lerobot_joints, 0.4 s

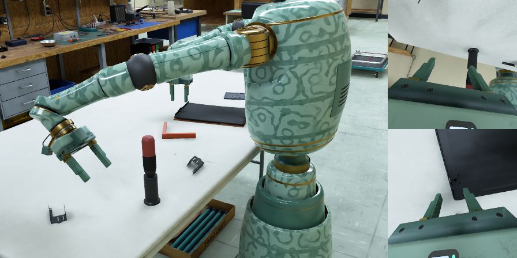R joints 89 23 -98 75 110 -90 -23, 562 -126 81, 1 1 -100, -98 -22 -2, 52. L joints 92 58 -119 41 157 -140 37, 352 606 125, -71 -6 -70, 8 -100 0, 80. Torso joints 298. Base. Camera -390 1305 648, 48 -79 -38, -86 -52 -2
{"right_j1.pos": 89.2, "right_j2.pos": 22.8, "right_j3.pos": -98.4, "right_j4.pos": 74.9, "right_j5.pos": 110.1, "right_j6.pos": -89.5, "right_j7.pos": -22.6, "right_grip.pos": 47, "left_j1.pos": 92.4, "left_j2.pos": 57.8, "left_j3.pos": -119.0, "left_j4.pos": 40.9, "left_j5.pos": 156.5, "left_j6.pos": -139.8, "left_j7.pos": 37.3, "left_grip.pos": 73, "t1.pos": 297.5, "forward.pos": 0.0, "left.pos": 0.0, "turn_left.pos": 0.0}

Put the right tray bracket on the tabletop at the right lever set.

{"right_j1.pos": 89.1, "right_j2.pos": 23.0, "right_j3.pos": -98.4, "right_j4.pos": 75.0, "right_j5.pos": 110.1, "right_j6.pos": -89.4, "right_j7.pos": -22.8, "right_grip.pos": 47, "left_j1.pos": 92.8, "left_j2.pos": 58.1, "left_j3.pos": -119.1, "left_j4.pos": 41.7, "left_j5.pos": 156.6, "left_j6.pos": -139.9, "left_j7.pos": 37.9, "left_grip.pos": 73, "t1.pos": 297.5, "forward.pos": 0.0, "left.pos": -57.6, "turn_left.pos": 0.0}
